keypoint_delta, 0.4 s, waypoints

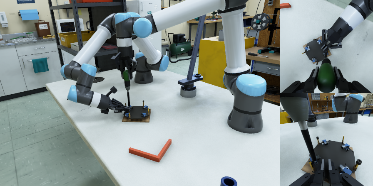R -101 491 978, 86 45 23, 24 4 -97, 7. L -83 315 1016, 0 100 0, -82 -1 57, 36. Camera 1295, -2 38 92, 100 5 0

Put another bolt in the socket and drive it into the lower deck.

R501504500497503505499504496 L500501498509500494493500505
